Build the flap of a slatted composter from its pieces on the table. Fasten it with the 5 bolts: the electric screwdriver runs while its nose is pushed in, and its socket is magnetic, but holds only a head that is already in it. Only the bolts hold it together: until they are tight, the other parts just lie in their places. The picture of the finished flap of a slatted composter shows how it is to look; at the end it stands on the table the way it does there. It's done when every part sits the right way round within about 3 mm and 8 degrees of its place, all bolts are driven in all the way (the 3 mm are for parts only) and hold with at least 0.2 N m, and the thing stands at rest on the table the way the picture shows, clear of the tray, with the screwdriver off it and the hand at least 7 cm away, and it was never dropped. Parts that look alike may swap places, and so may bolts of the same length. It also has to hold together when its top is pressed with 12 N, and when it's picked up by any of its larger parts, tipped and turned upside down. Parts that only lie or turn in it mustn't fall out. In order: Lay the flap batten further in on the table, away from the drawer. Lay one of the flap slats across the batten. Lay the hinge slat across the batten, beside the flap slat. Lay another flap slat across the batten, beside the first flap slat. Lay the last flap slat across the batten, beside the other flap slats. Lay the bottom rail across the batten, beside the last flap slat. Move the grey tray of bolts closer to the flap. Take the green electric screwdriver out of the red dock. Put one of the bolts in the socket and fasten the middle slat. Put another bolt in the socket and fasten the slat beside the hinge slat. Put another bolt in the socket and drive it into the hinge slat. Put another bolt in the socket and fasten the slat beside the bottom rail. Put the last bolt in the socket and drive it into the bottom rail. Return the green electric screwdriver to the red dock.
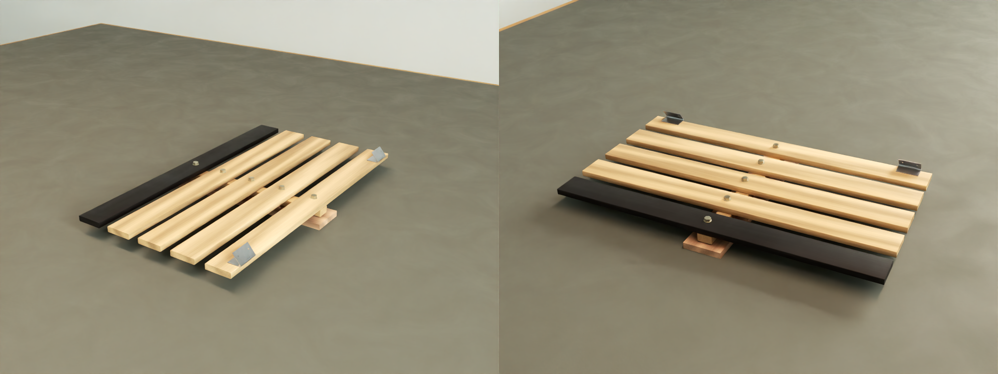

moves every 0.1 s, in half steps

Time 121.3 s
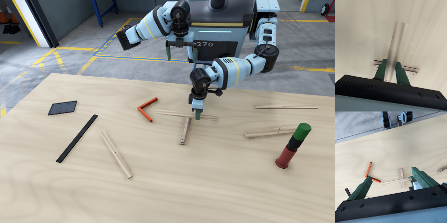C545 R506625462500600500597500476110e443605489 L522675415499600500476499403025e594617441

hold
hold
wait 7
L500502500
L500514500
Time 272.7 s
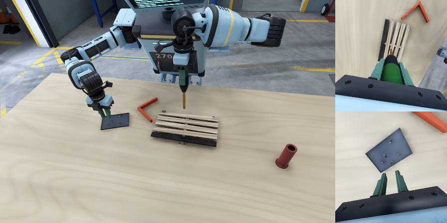C545 R410672419500600500597500476024e367625482 L505616408500600499525501597037e580579419

hold
hold
hold
hold
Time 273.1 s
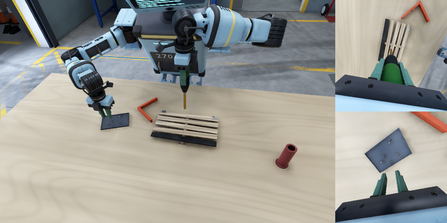C545 R410672419500600500597500476024e367625482 L505616407500600499525501597037e580579419

hold
hold
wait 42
R500502502500496500503
R499508508500482500500
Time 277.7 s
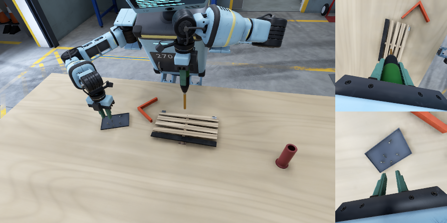C545 R410672419500600500597500477027e367626482 L506616407500600499525501597037e580579419

R499514516500468500495
R500520522500454500500
R498526525500446500493
R496530525500442500500
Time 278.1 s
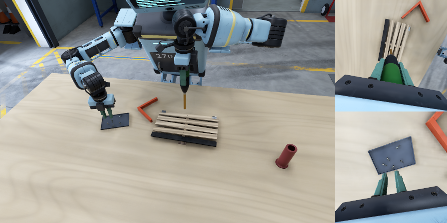C545 R410676423500600500600500509020e365627486 L506616407500600500525501597037e580579419

R498534525500446500500
R499542520500458500500
R498544514500474500500
R499538506500488500500
